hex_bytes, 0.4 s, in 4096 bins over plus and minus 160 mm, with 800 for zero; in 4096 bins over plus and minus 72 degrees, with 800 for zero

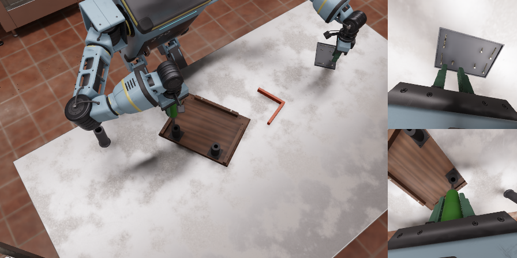R -69 1030 648, 0 100 1, -81 0 -59, 33. L 661 1165 1027, 0 100 -1, 27 1 96, 26. Base. Camera 1961, 1 88 48, 100 -1 0

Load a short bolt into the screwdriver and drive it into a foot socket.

7FD7F97D0800800800FFF800800800800800800C3A800800800
